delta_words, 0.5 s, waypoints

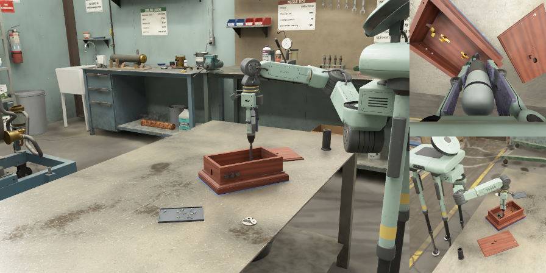R 175 400 1540, 0 100 0, 43 0 90, 35. Base. Camera 1359, -1 27 96, 100 3 0

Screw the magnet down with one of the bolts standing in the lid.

R right 1 down 3 close 35
